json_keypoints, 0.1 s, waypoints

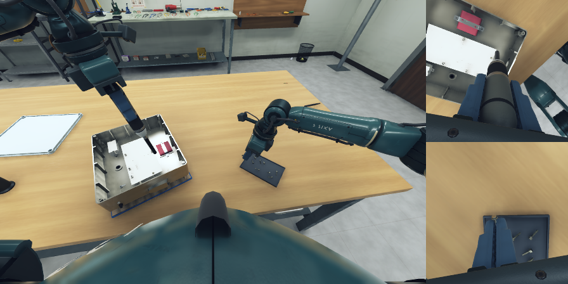R 454 -126 49, 1 25 -97, 90 -42 -10, 2. L 401 201 293, 0 -13 -99, -76 -64 8, 29. Base. Head 0 48. Camera 108 0 513, 67 0 -74, 0 -100 0
{"right": {"points": [453.6, -155.9, 165.3, 444.6, -121.3, 50.2, 464.1, -130.5, 48.0]}, "left": {"points": [400.4, 215.9, 412.2, 382.0, 184.9, 295.1, 419.8, 216.5, 291.2]}, "base": [0.0, 0.0, 0.000], "head": [0.000, 0.839]}

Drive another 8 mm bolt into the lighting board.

{"right": {"points": [467.0, -117.8, 168.5, 458.1, -70.5, 58.1, 477.3, -75.8, 56.1]}, "left": {"points": [432.1, 225.5, 417.2, 419.7, 179.9, 305.5, 446.9, 201.9, 299.1]}, "base": [0.1, -0.6, 0.000], "head": [0.006, 0.838]}
